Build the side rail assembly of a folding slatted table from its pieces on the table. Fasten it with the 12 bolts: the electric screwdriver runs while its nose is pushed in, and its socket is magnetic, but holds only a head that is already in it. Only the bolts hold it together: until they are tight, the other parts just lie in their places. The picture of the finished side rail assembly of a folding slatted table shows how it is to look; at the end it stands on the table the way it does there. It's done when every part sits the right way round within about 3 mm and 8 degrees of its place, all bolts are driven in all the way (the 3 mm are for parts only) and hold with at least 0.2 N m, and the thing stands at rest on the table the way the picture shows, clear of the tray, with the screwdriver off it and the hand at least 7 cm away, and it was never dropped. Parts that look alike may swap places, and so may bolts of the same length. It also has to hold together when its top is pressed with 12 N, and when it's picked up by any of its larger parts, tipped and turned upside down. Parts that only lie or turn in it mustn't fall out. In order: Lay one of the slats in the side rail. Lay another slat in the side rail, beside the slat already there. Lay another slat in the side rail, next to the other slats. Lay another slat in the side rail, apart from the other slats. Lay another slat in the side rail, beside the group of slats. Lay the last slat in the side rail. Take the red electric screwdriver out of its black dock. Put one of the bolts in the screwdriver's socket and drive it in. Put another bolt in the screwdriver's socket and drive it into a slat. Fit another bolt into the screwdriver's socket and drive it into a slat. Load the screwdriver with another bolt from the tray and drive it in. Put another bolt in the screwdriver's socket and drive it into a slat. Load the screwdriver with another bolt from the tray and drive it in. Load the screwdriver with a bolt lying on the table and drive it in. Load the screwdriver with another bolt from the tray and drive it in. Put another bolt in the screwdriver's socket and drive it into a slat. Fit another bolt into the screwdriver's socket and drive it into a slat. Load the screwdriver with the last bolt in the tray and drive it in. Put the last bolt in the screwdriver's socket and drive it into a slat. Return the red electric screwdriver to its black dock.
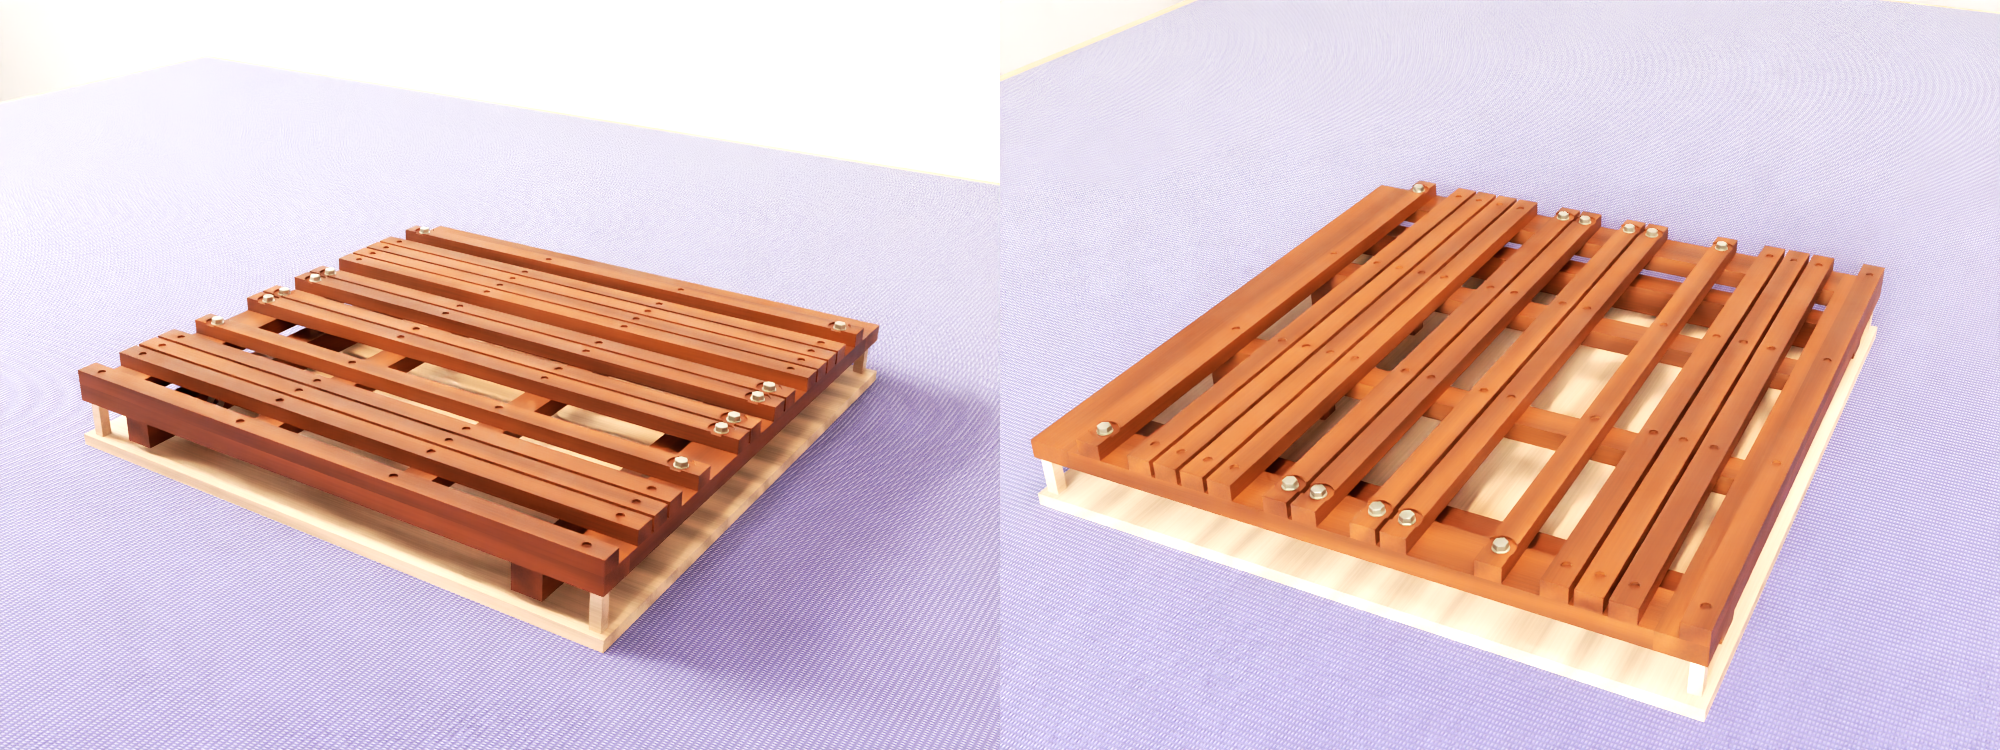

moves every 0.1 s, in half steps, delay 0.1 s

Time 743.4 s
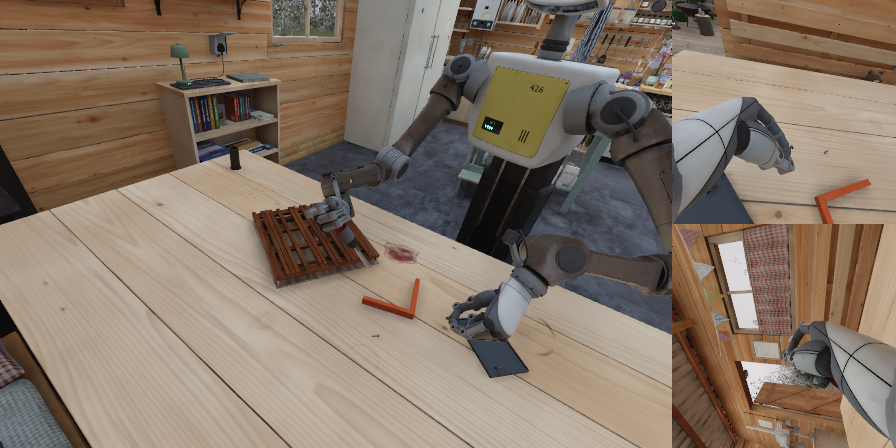C535 R512580380541432439426514435000t525582621i525585603m505545578r488538571e560605499 L570626349441574532532485594000t519455622i520444623m507452569r489454561e696592365

R478496459501504463500 L485486498500506507500
R485500459501502463500 L485488498500504507500
R495504457501502463500 L487488499501504505500
R516512465500504469500e516492473 L487486499501504505500
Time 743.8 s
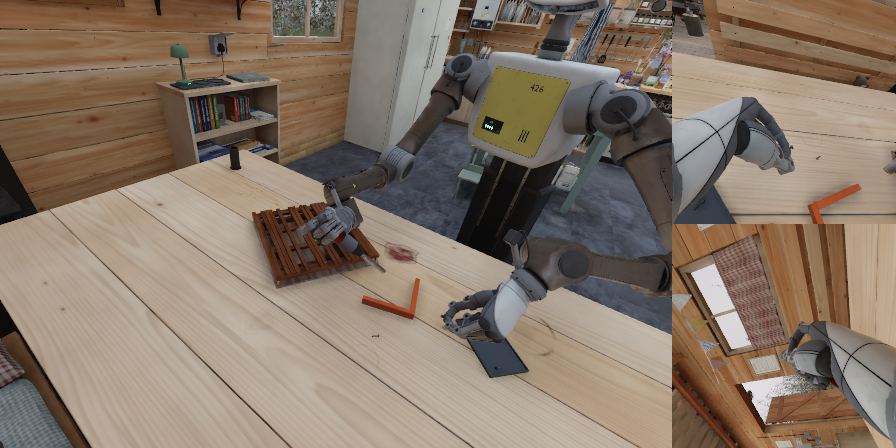C535 R507580371521424439431533436000t525582621i525585603m505545578r488538571e562601490 L566623348439571535537486592000t519455622i520444623m507452569r489454561e694592364

R536518479501504479500 L486486496500504504500
R540518491500502488500e518510497 L487486499
R528510500500500496500 L490490501
R517504503 L495494501
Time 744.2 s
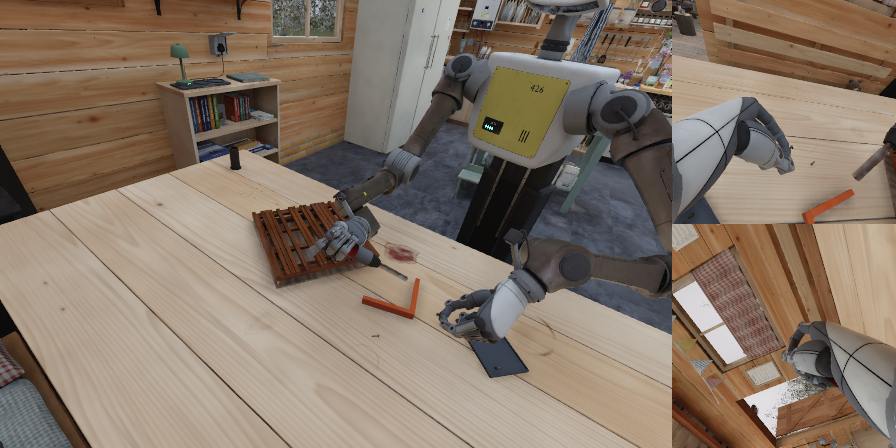C535 R513584366509422439434541437000t525582621i525585603m505545578r488538571e566604490 L563621347438570536539487591000t519455622i520444623m507452569r489454561e692591363

R512502503 L496494502
R511500502e498494496 L497494501
hold
R502496504
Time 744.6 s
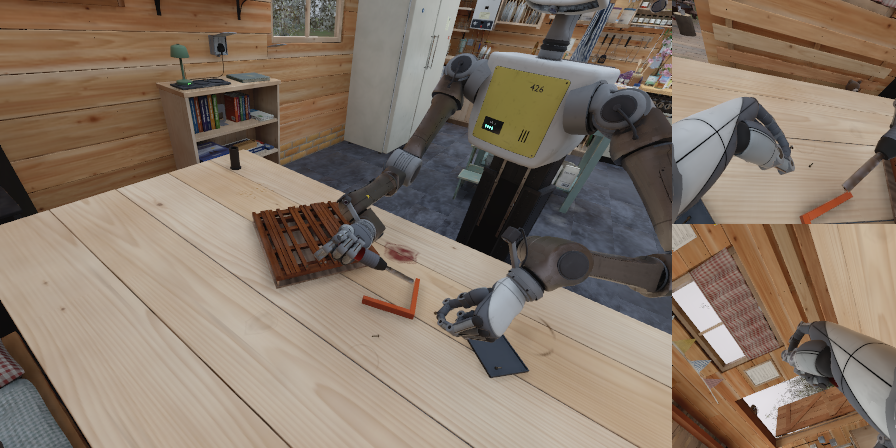C535 R515585366510422438434542437000t525582621i525585603m505545578r488538571e566604490 L562620347438570536539487591000t519455622i520444623m507452569r489454561e691591363

R502496504e492494498 L501496503
R502496504499500497500
hold
hold
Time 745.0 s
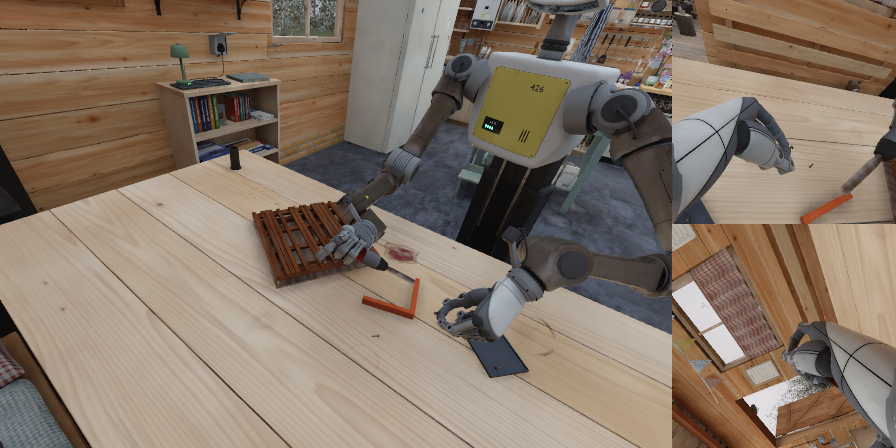C535 R515585366509421439435542437000t525582621i525585603m505545578r488538571e566604491 L562620347438570536539487591000t519455622i520444623m507452569r489454561e691591363

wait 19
L501498505
L501498514
L500500523501502503500
L498502531
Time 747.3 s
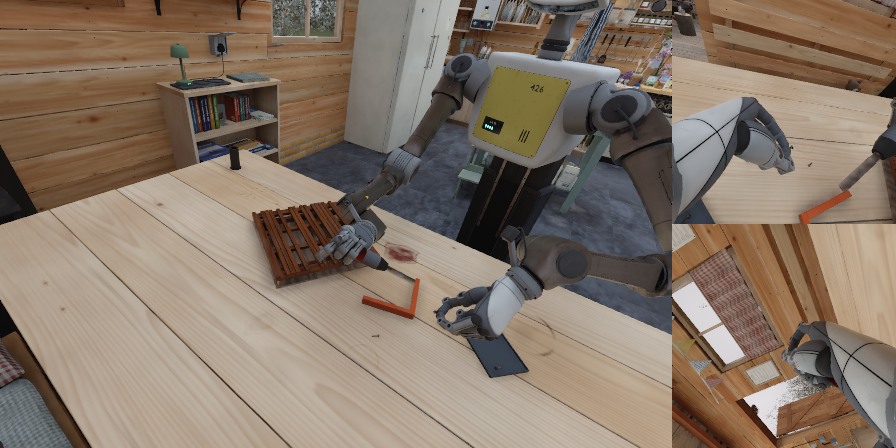C535 R515585366509421439435542437000t525582621i525585603m505545578r488538571e566604491 L562620348438570536539487591000t519455622i520444623m507452569r489454561e691591363

L498502538
L497502545
L496502549
L494504550499502502500
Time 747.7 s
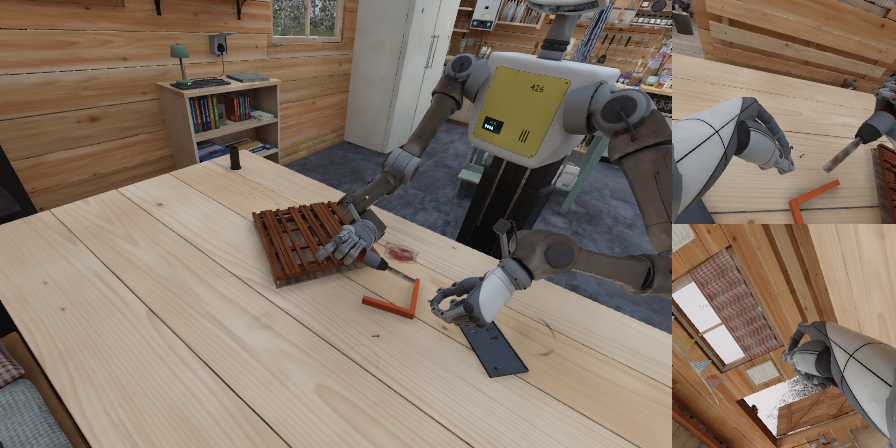C535 R515585366509421439435542437000t525582621i525585603m505545578r488538571e566604491 L561621358438569537540487591000t519455622i520444623m507452569r489454561e691596367

L494504550e489520514
L494502545
L494500541
L497500533
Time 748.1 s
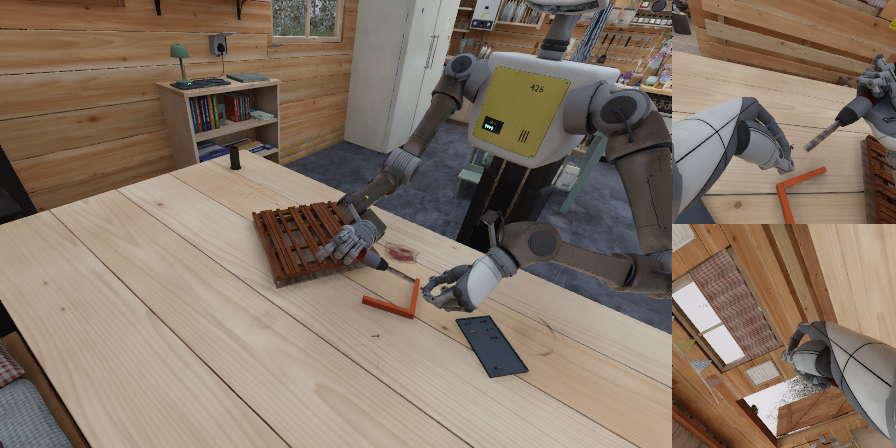C535 R515585366509421439435542437000t525582621i525585603m505545578r488538571e566604491 L559622367438569537540488591000t519455622i520444623m507452569r489454561e689601370

L497500524
L499500513
hold
hold
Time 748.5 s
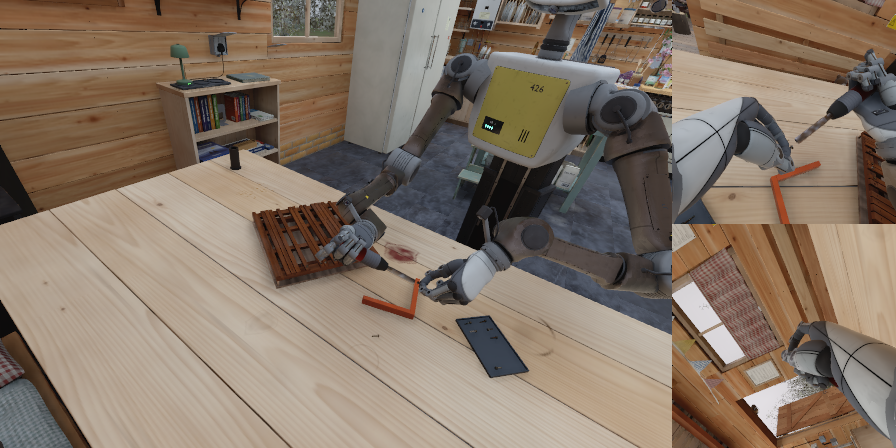C535 R515585366509421439435542437000t525582621i525585603m505545578r488538571e566604491 L559623370438569537541488591000t519455622i520444623m507452569r489454561e688602371

hold
L501496503499500502500
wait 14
Li501505497
L499496502t501494498i501508495r500500499
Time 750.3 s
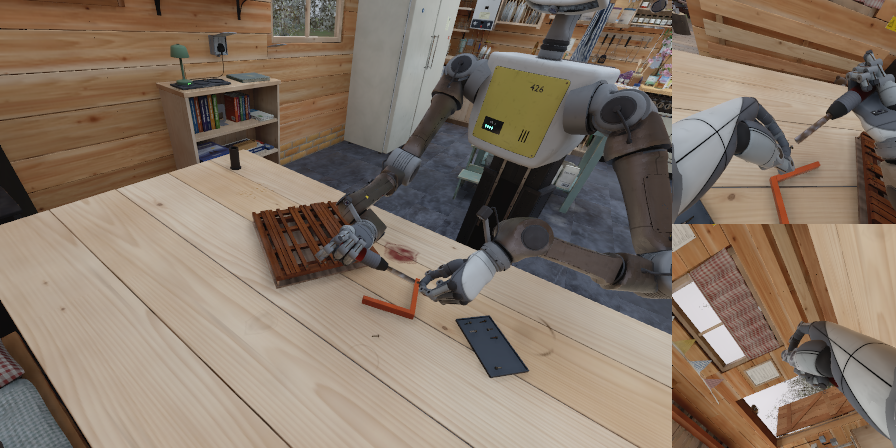C535 R515585366509421439435542437000t525582621i525585603m505545578r488538571e566604491 L559623370437569537541488591000t519455622i520444623m507452569r489454561e688602371

L496494502499500497500
L493492503t501493498i502509495m500500499
L493494503
L493494503r500499500
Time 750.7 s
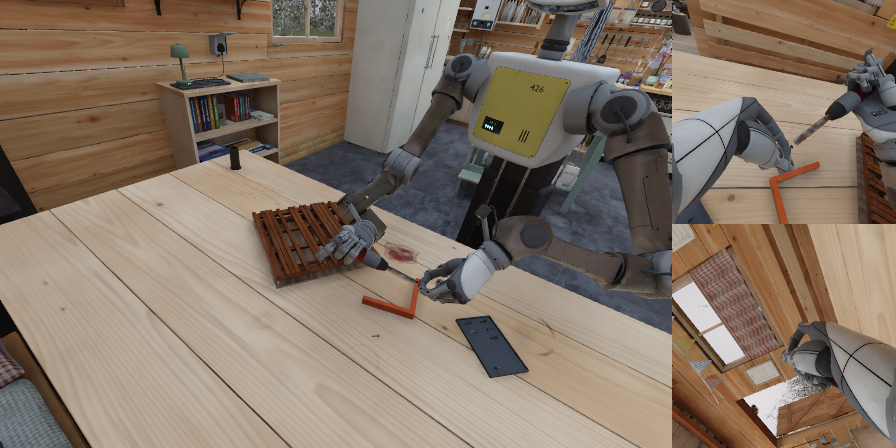C535 R515585366509421439435542437000t525582621i525585603m505545578r488538571e566604491 L558622369438569537540488591000t519455622i520444623m507452568r489454561e687602371

Lt501493497
L498496503
L498496503
hold
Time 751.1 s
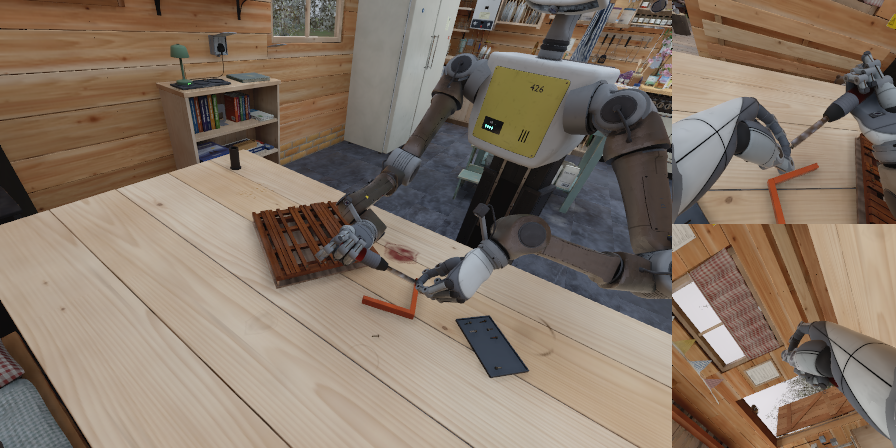C535 R515585366509421439435542437000t525582621i525585603m505545578r488538571e566604491 L557622369438569537540488591000t519455623i521444623m507452568r489453561e686602371

L499496502
L498498499
hold
L500496500500498500500i500509494
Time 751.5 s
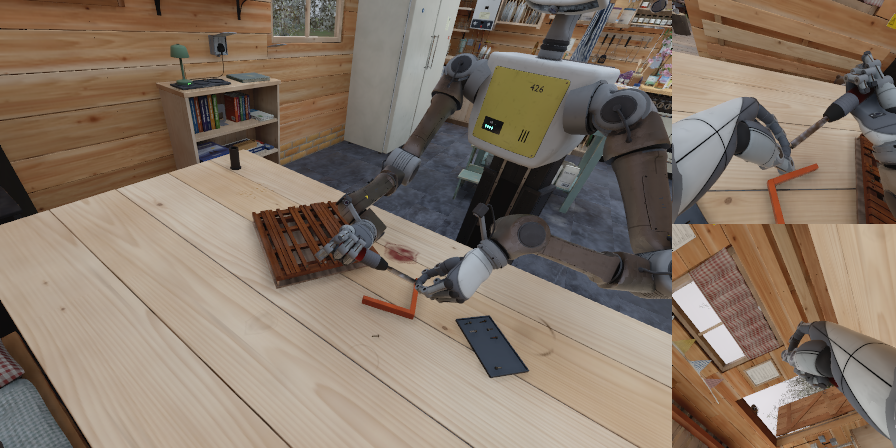C535 R515585366509422439435542437000t525582621i525585603m505545578r488538571e565604491 L556622369438569537540488591000t519455623i521444623m507452568r489453561e685602371

L499496502501496498500
L501496503505490496500
L501496505508484495500
L501496505509482493500e479506504
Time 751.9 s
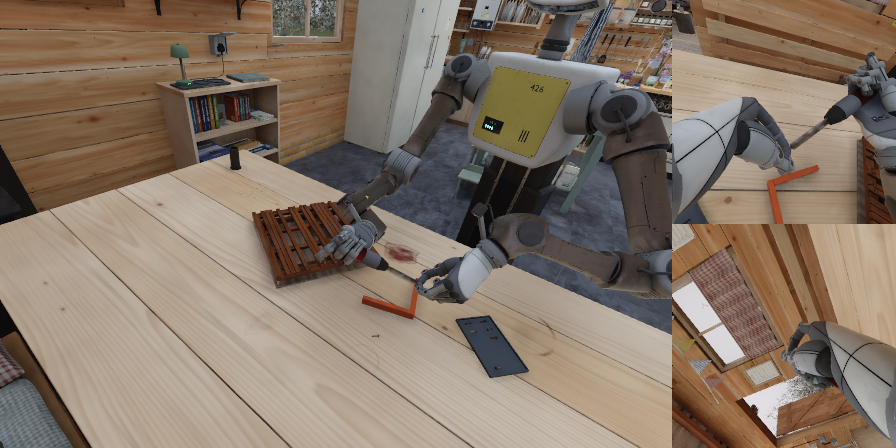C535 R515585366509421439435542437000t525582621i525585603m505545578r488538571e566604491 L556621369437569535535485592000t519455623i520444623m507452568r489453561e683603372

L501496505509482493500
L501496505509484493500
L500496507507484492500
L500498504510488494500
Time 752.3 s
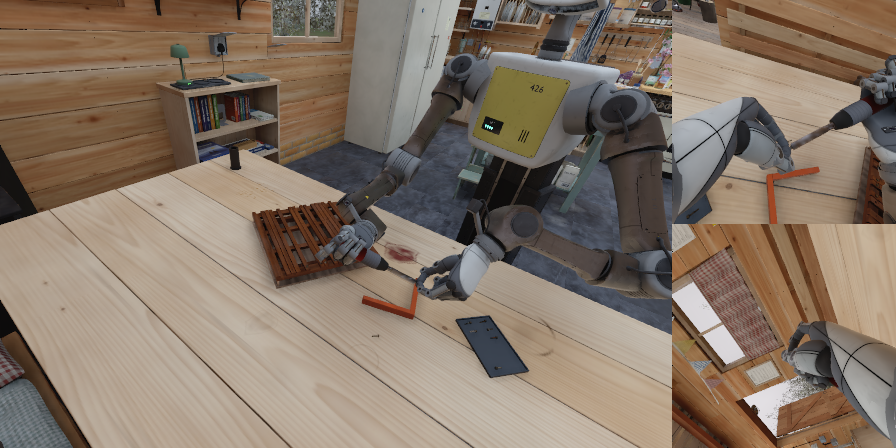C535 R515585366509421439435542437000t525582621i525585603m505545578r488538571e566604491 L557621369436570532523477595000t519455623i520444623m507452568r489453561e679604373

L500498504515496495500
L502500501517502494500
L503498499518506497500
R501496503 L501498498517508499500
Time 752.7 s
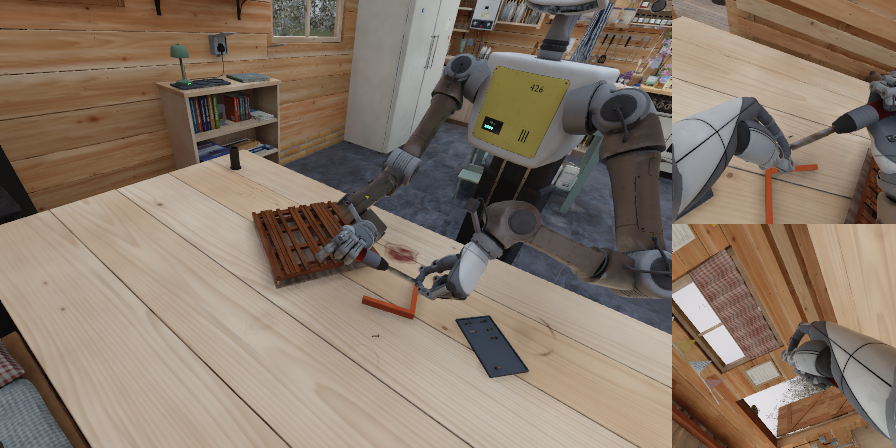C535 R515585366509421439435542437000t525582621i525585603m505545578r488538571e566604491 L556621370438568538519466592000t519455623i520444623m507452568r489453561e678603372

L501498498517508499500
L500498500517508499500
L500498500515510498500
L502498501515510498500
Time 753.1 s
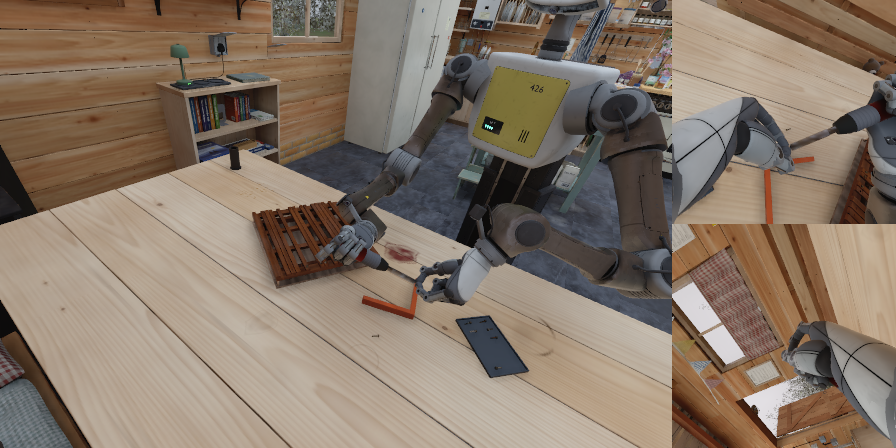C535 R515585366509421439435542437000t525582621i525585602m505545578r488538571e566604491 L556621370441563550524454586000t519455623i520444623m507452568r489453561e679601369

L502498501517508499500
L501498498517508499500e498484487
L501498498516508500500
L500498500514508499500
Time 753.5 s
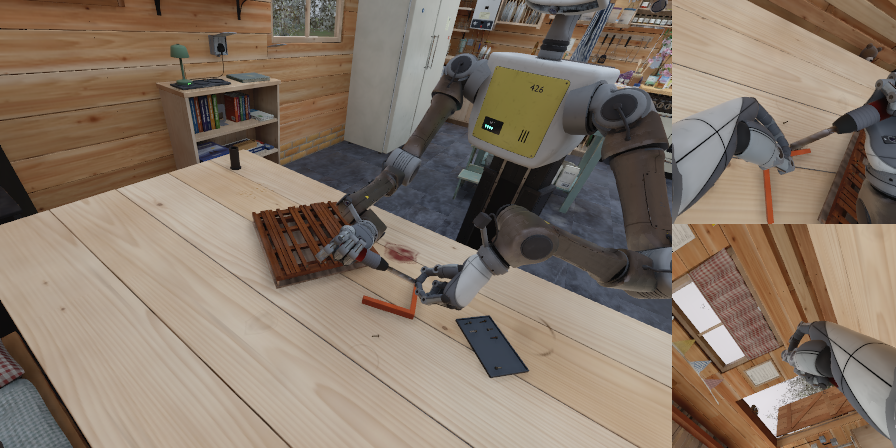C535 R515585366509421439435542437000t525582621i525585602m505545578r488538571e566604491 L556621370445557561529444578000t519455623i520444623m507452568r489453561e679598367

L500498500515508498500
L500498500517508499500
L500500500517510499500
L500500500517510499500
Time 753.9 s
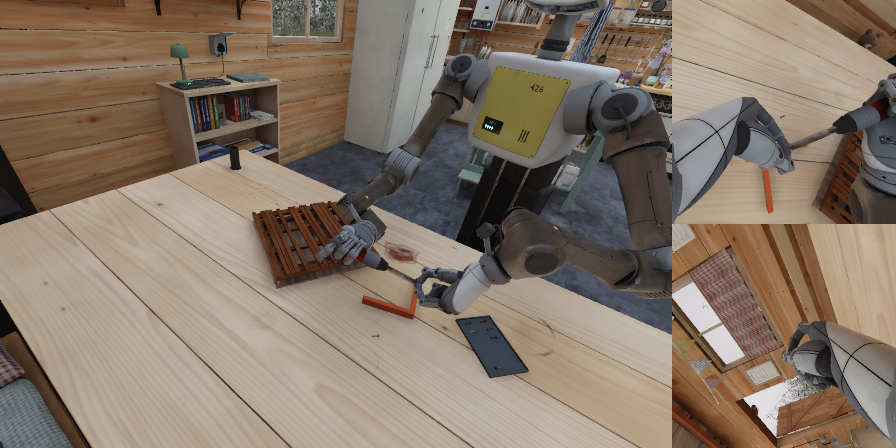C535 R515585366509421439435542437000t525582621i525585602m505545578r488538571e566604491 L556621370449550570532436569000t519455623i520444623m507452568r489453561e678596366

L500498500515508498500
L500498500515508498500
L502498501516508500500
L502500501516508500500
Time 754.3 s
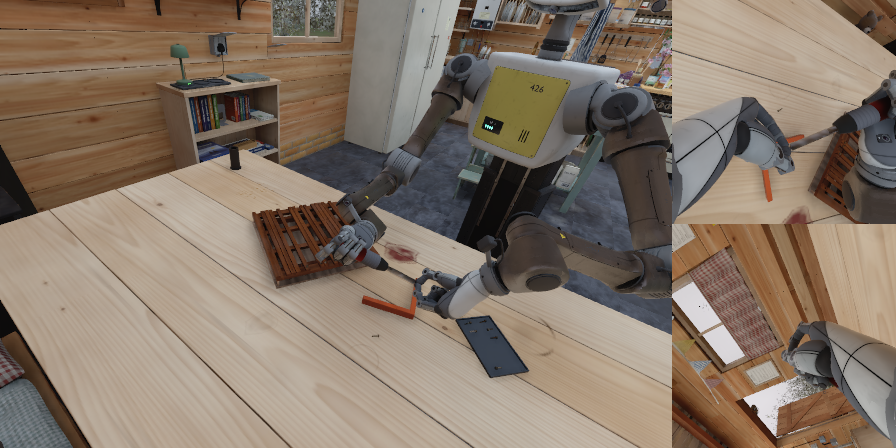C535 R515585366509421439435542437000t525582621i525585602m505545578r488538571e566604491 L556621370455540580536427557000t519455623i520444623m507452568r489453561e676594365

L500500500515508498500
L499500502515508498500
L499500502517510499500
L499500502517510499500
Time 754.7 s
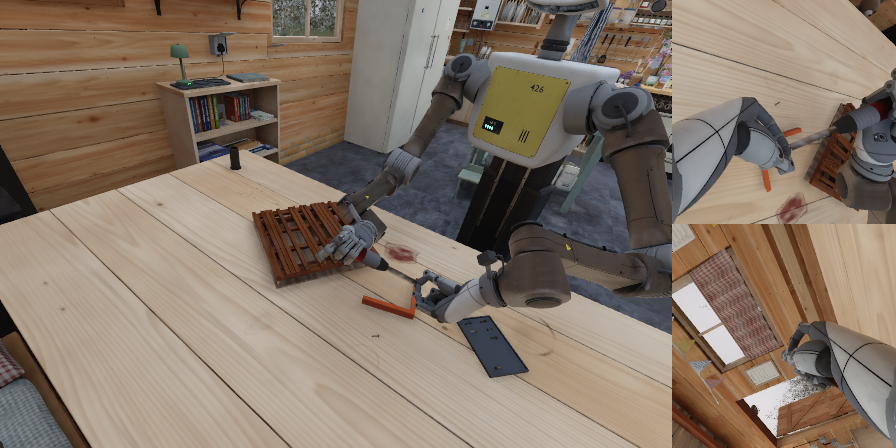C535 R515585366509421439435542437000t525582621i525585602m505545578r488538571e566604491 L556621370459531586539421547000t519455623i520444623m507452568r489453561e673594364

L500498500515508498500
L500498500514508499500
L501500503516508500500
L501500503517508499500
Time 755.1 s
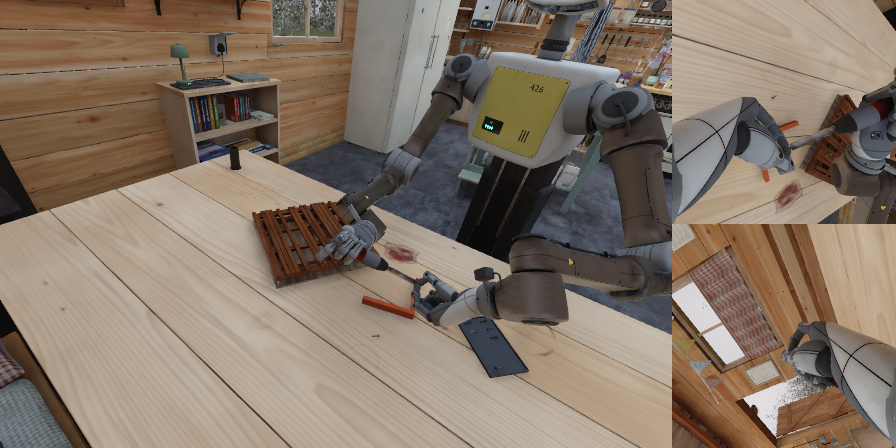C535 R515585366509421439435542437000t525582621i525585602m505545578r488538571e566604491 L556621370466519592541415533000t519455623i520444623m507452568r489453561e668593364

L499500502515508498500
L499500502515508498500
L499500502517508499500
L501498503512506500500
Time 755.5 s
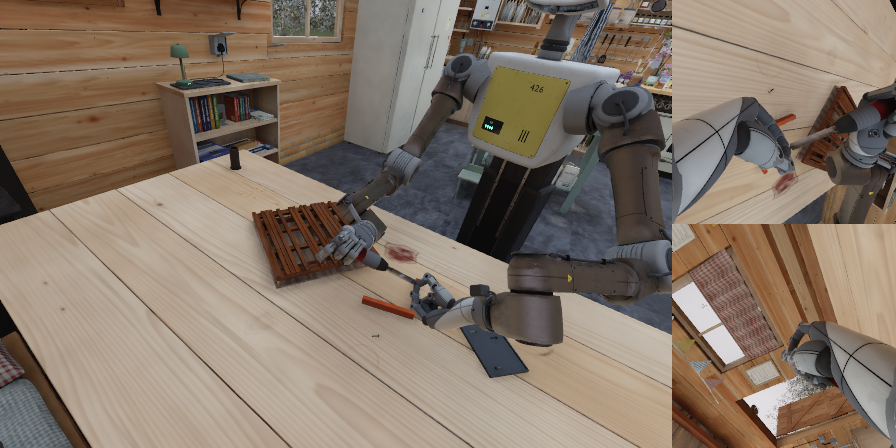C535 R515585366509421439435542437000t525582621i525585602m505545578r488538571e566604491 L556621370472507596542411519000t519455623i520444623m507452568r489453561e663593365

L501496503
L501496503500502500500t501496499i501505498m500500501r500501500
Lm500500503r500501502
Lm500500504r500501503
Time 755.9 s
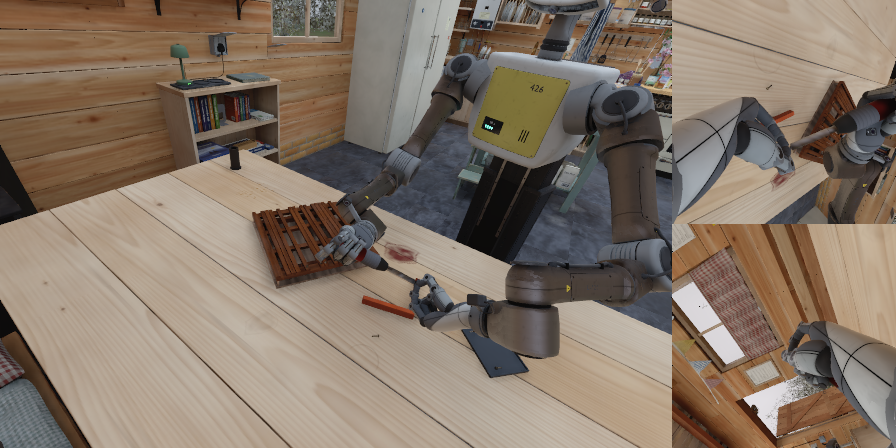C535 R515585366509421439435542437000t525582621i525585602m505545578r488538571e566604491 L556621370474504597542411515000t519455623i520444623m507452568r489454561e661592365

Lt501496498r500501503
Lt501495498i501506497m500500502
hold
hold
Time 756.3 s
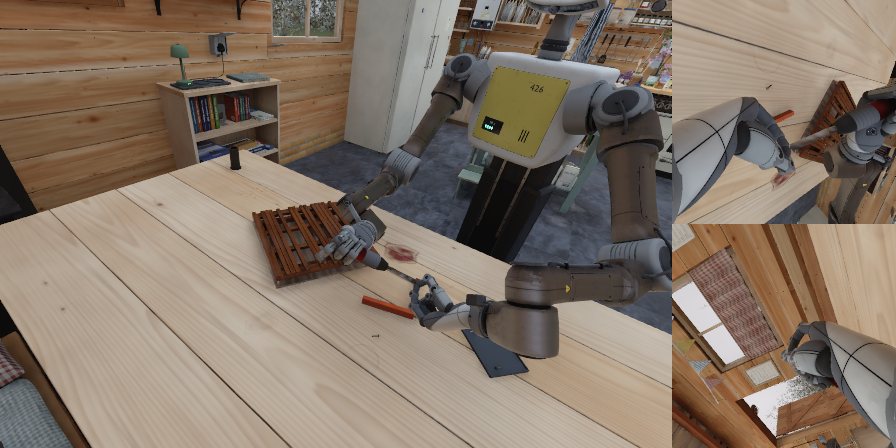C535 R515585366509422439435542437000t525582621i525585602m505545578r488538571e566604491 L556621370474504597542411515000t519455623i520444623m507452572r489455564e661592365

L502496504
Lm500500499r500500499
L504498505i501505498
L505500503t501496498i501504498
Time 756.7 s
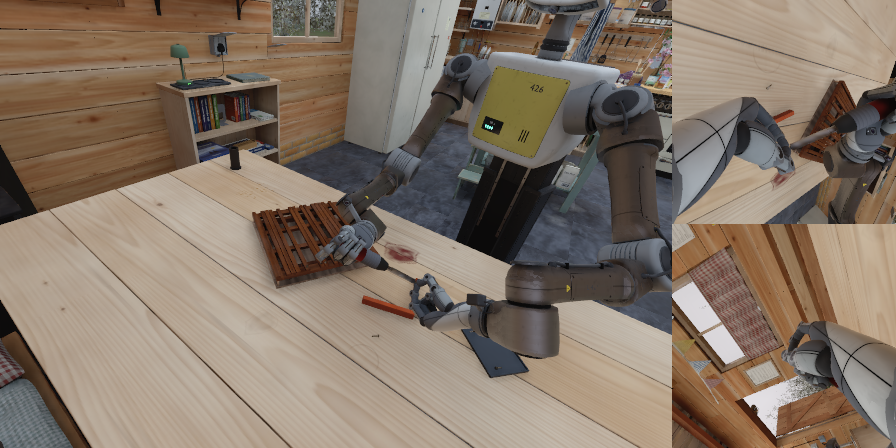C535 R515585366509422439435542437000t525582621i525585602m505545578r488538571e566604491 L557621370474504597542411515000t519455623i520444623m507452571r489455564e662592365

L508500502m500500501e500494496
L508502502i500503498r500500501
L511502502
L512502503t501497499m500500501r500500502
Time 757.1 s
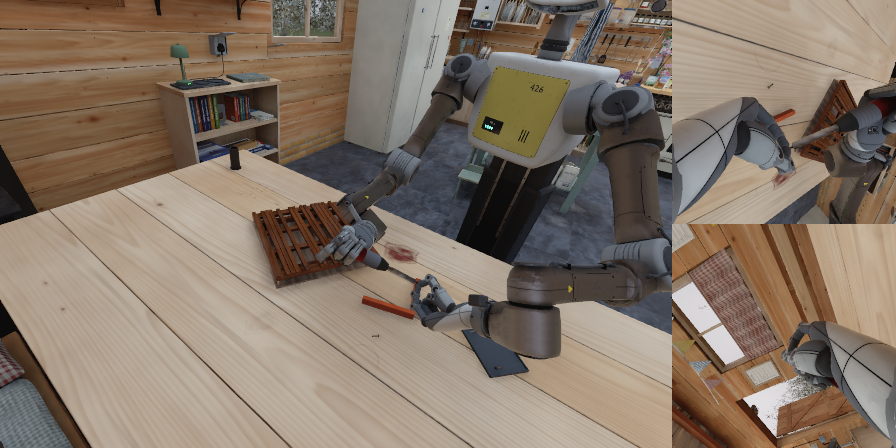C535 R515585366509421439435542437000t525582621i525585602m505545578r488538571e566604491 L558622370474504597542411515000t519455623i520444623m507452572r489455564e663592365

L512502503i501503499m500500502
L511502502t500497499i500502500
L508502502
Lm500500501r500501501
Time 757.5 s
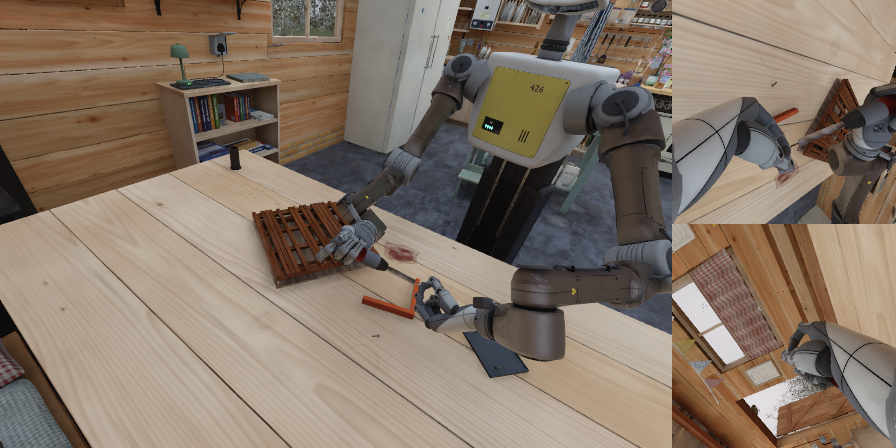C535 R515585366509421439435542437000t525582621i525585602m505545578r488538571e566604491 L560623370474504597542410515000t519454623i520444623m507452573r489455565e665593365

Lm500500502
L501496503r500501502
Lm500500502
Lr500500502
hold
Lm500500501
hold
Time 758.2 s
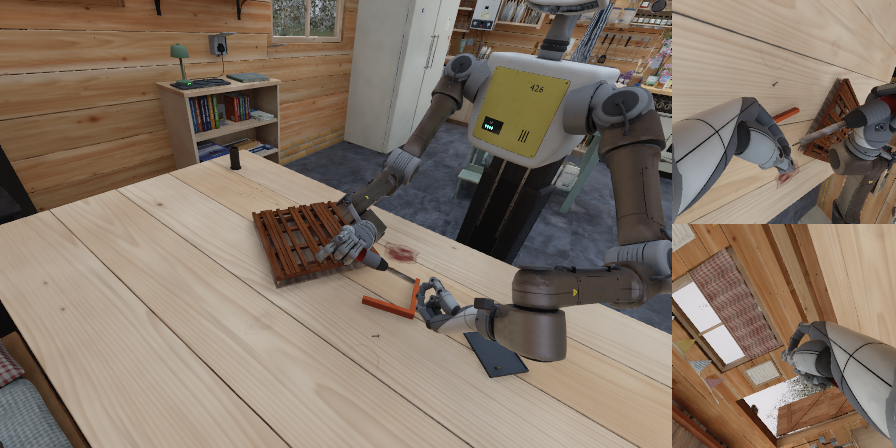C535 R515585366509421439435542437000t525582621i525585602m505545578r488538571e566604491 L560623370474504597542410515000t519454623i520445623m507453576r489456568e665593365

hold
hold
hold
hold
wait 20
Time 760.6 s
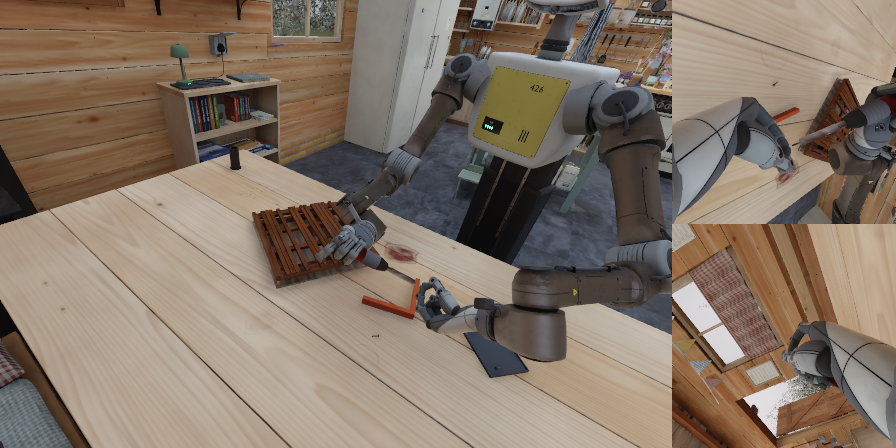C535 R515585366509421439435542437000t525582621i525585602m505545578r488538571e566604491 L560623370474504597542410515000t519454623i520445623m507453576r489456568e665593365

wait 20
Rm500501496
hold
hold
hold
hold
hold
hold
R491490504
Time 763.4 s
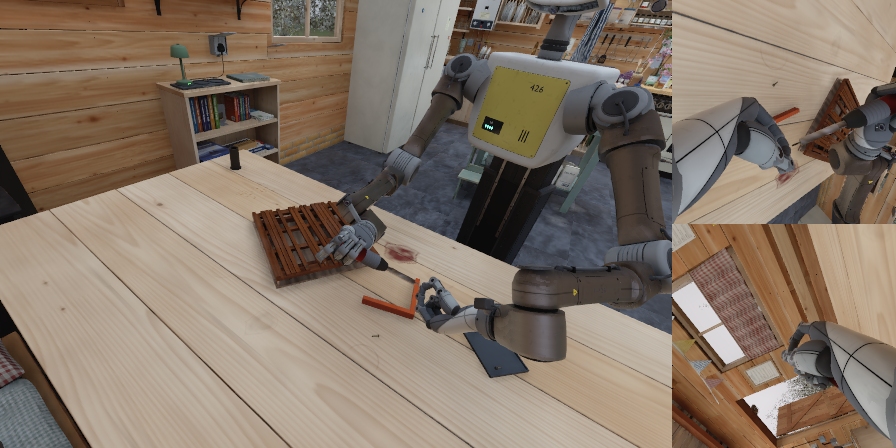C535 R515585366509421439435542437000t525582621i525585602m505545577r488538571e566604491 L560623370474504597542410515000t519454623i520445623m507453576r489456568e665593365

R474482508501498503500
R473478514503496511500 L495500504497502501500
R486480524507492520500e466486517 L489506507492506502500
R503486530507488527500 L484510511484512507500
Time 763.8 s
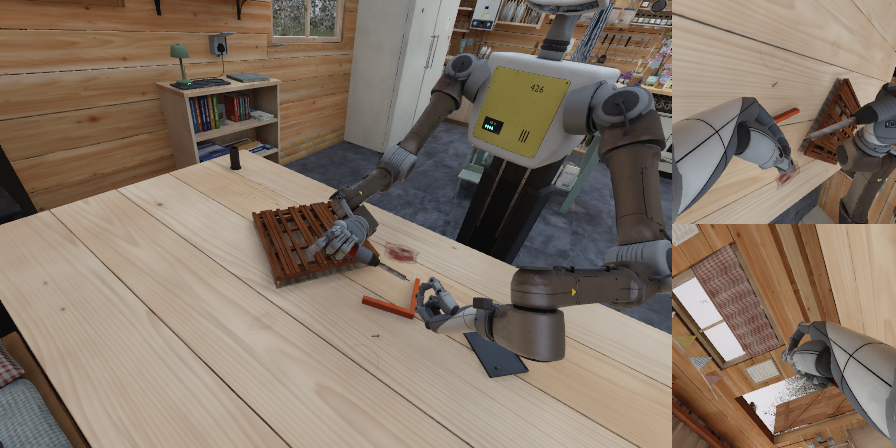C535 R511582368517424438433538436000t525582621i525585602m505545577r488538571e560602493 L559624370476506597543411516000t519454623i520445623m507453576r489456568e664592365

R518494529508486533500e475498527 L483510513477518512500
R524496526508488533500 L482508510473522514500
R527498525508488533500 L483506509471522513500
R527496525507486535500 L484508511471522513500
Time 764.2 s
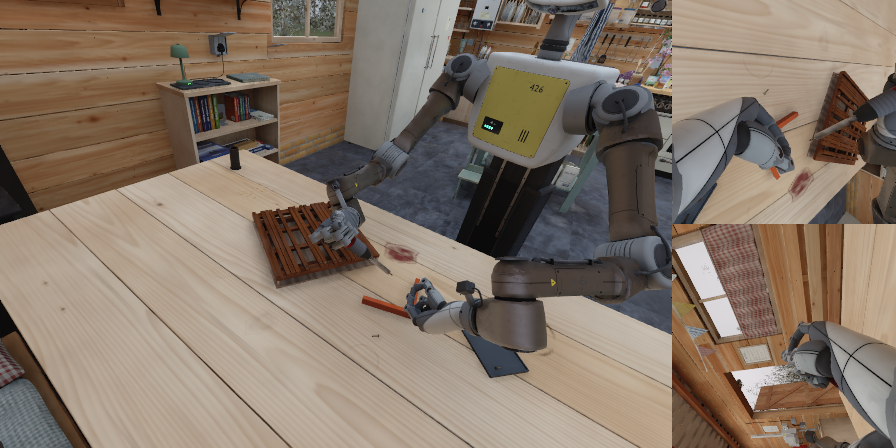C535 R515582373537432436432527432000t525582621i525585602m505545577r488538571e556602498 L556627372488520597552418523000t519454623i520445623m507453577r489456568e659591365

R528496524509486536500 L483506513470524515500
R528496524509486536500 L485508514470524515500
R528498524509486536500 L486506512470522515500
R529496522507486535500 L486508512471522513500
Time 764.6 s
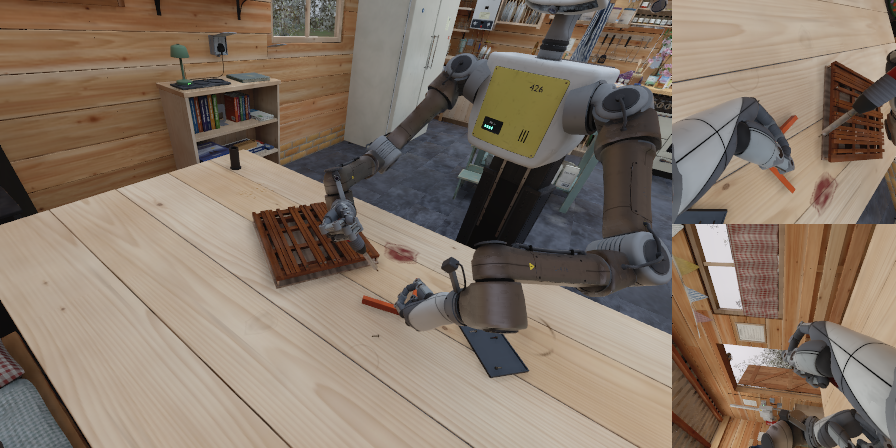C535 R523584378561451438434513426000t525582621i525585602m505545577r488538571e549600506 L553630373503542591566431530000t519454623i520445623m507453577r489456568e653589365

R529496522507486535500 L484506511471522513500
R528496524509486536500 L483506513471524513500
R528496524509486536500 L485508514471524513500
R528496524509486536500 L485508514470522515500
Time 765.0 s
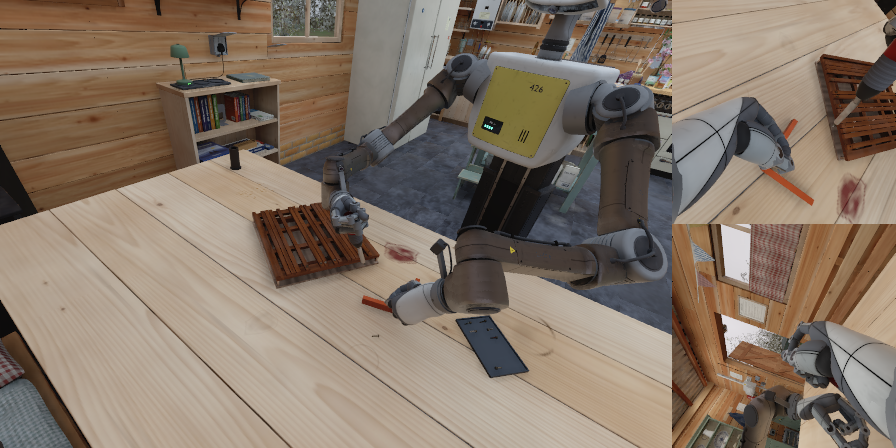C535 R528584382575469441439503421000t525582621i525585602m505545577r488538571e544597510 L550633374512558580576443530000t519454623i520445623m507453577r489456568e650588366

R529498522509486536500 L486508515470522515500
R529502522509486536500 L486508515471524513500
R527506521507486535500 L486508515473524514500
R522516518507488532500 L487510513472522516500
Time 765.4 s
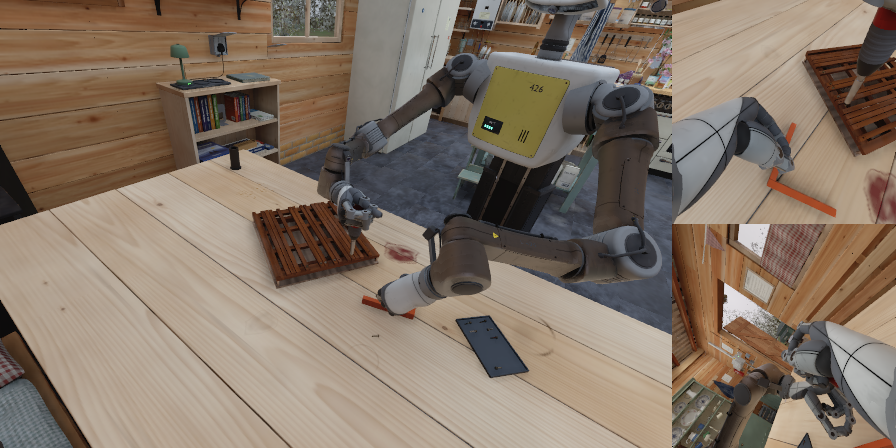C535 R535586386585492448448493415000t525582621i525585602m505545577r488538571e538592515 L546636376518575564586457527000t519454623i520445623m507453577r489456568e648588367

R514528511507490527500 L487510513470522515500
R510528506507492520500 L487510513475520511500
R507522504 L488508512483514509500
R503516502 L492506509490508506500
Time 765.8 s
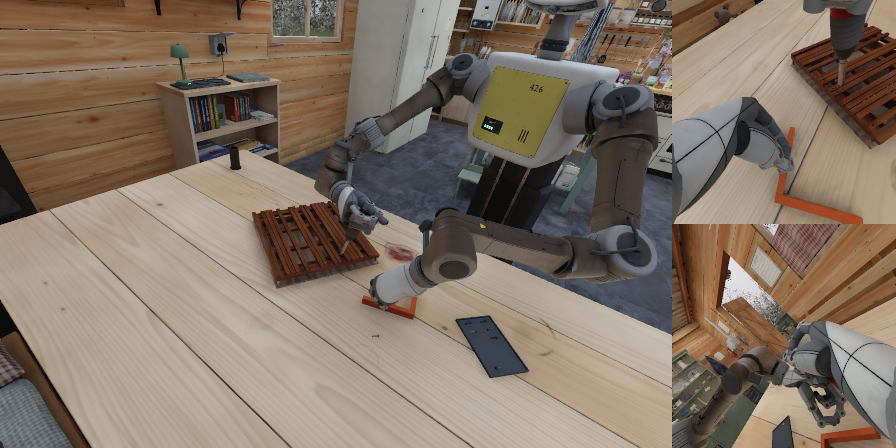C535 R538593388588508454455488411000t525582621i525585602m505545577r488538571e536589516 L543639377519587545593470520000t519454623i520445623m507453577r489456568e646589368

R503510502 L496504507492506505500
R503506502501500503500 L499502506
R501504503 L500502504
hold
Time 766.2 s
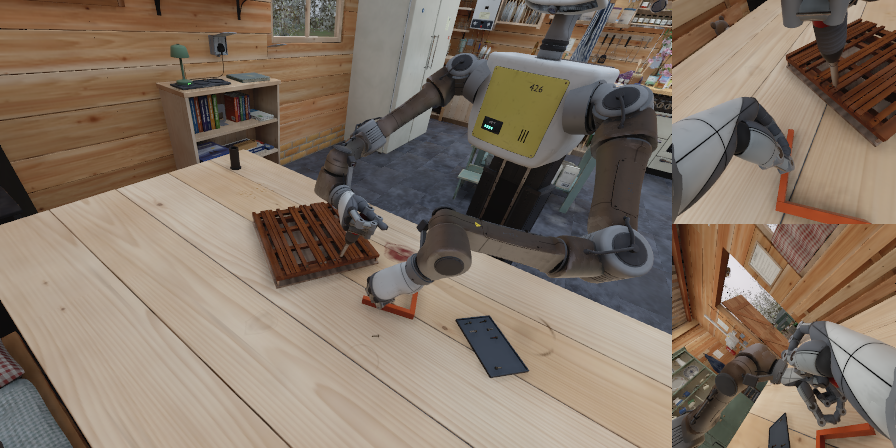C535 R538596388588509454455488411000t525582621i525585602m505545577r488538571e537591515 L542640378518590541595473518000t519454623i520445623m507453577r489456568e646589368

R501500503
R502498504501500503500
hold
hold
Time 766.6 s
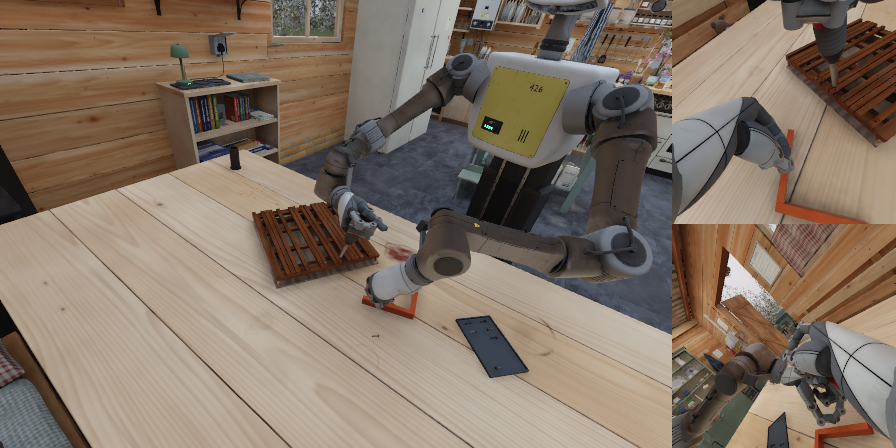C535 R538596388588509454455488411000t525582621i525585602m505545577r488538571e537591515 L542640378518590541595473518000t519454623i520445623m507453577r489456568e645589368

hold
hold
hold
hold
hold
hold
hold
hold
L501498503
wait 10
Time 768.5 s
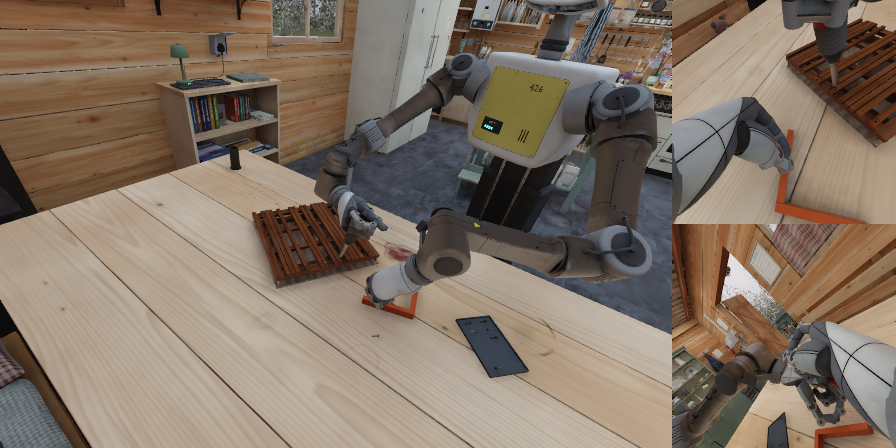C535 R538596388588509454455488411000t525582621i525585602m505545577r488538571e537591515 L542640378518590541595473518000t519454623i520445623m507453577r489456568e645589369

hold
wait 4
R502500501
R504502500
R504502500
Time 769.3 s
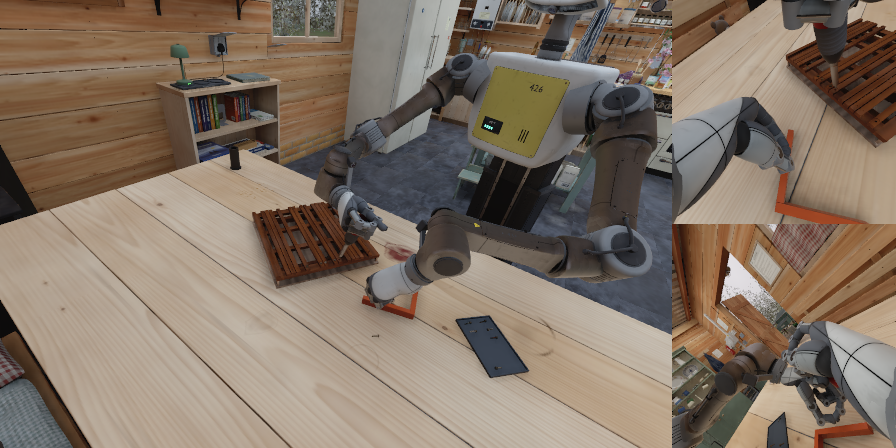C535 R538596388588509454455488411000t525582621i525585602m505545577r488538571e537591515 L542640378518590541595473518000t519454623i520445623m507453577r489456568e645589369

R503502502
R502502504
R502502504
R501502503
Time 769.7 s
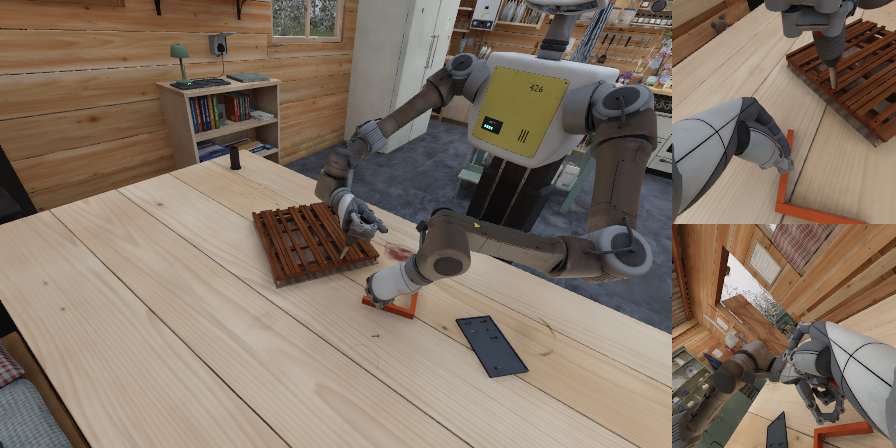C535 R538597388588510454455488411000t525582621i525585602m505545577r488538571e538592515 L542640378518590541595473518000t519454623i520445623m507453577r489456568e645589369

hold
hold
R502498504
hold
R501500503
